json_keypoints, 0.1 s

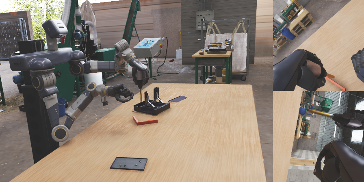R 539 -151 209, 68 -65 -33, 73 60 32, 0, tips 18 41 106, 19 54 107, 7 44 67, -10 42 61, -22 41 54. L 567 0 272, -2 1 -100, -98 17 2, 27, tips 15 -25 124, 25 -67 125, 6 -67 125, -11 -43 56, -22 -42 51. Base. Camera 914 -1442 580, -24 94 -23, 97 23 -6
{"right": {"points": [457.0, -72.9, 249.2, 531.2, -157.2, 205.8, 545.9, -145.1, 212.2], "thumb": [18.3, 40.6, 106.1], "index": [18.9, 53.6, 107.5], "middle": [6.8, 43.8, 67.4], "ring": [-9.8, 41.6, 60.6], "little": [-21.5, 40.7, 54.5]}, "left": {"points": [570.0, -0.5, 391.9, 544.3, 4.4, 272.5, 590.6, -3.8, 271.4], "thumb": [14.7, -24.8, 124.2], "index": [24.5, -66.6, 125.3], "middle": [5.8, -67.0, 125.5], "ring": [-10.6, -42.6, 55.8], "little": [-21.9, -42.0, 50.6]}, "base": [0.0, 0.0, 0.000]}

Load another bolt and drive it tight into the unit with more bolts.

{"right": {"points": [436.7, -59.9, 222.3, 526.2, -133.6, 189.8, 538.3, -118.0, 193.8], "thumb": [17.7, 41.8, 105.0], "index": [19.0, 52.0, 106.6], "middle": [6.8, 43.8, 67.6], "ring": [-9.9, 41.7, 60.8], "little": [-21.0, 40.7, 53.7]}, "left": {"points": [565.3, -19.8, 399.3, 546.7, -16.1, 279.7, 578.8, -21.8, 279.0], "thumb": [16.7, -45.6, 118.2], "index": [22.5, -56.9, 122.4], "middle": [6.4, -59.0, 123.1], "ring": [-10.8, -42.8, 55.6], "little": [-21.2, -41.3, 51.0]}}
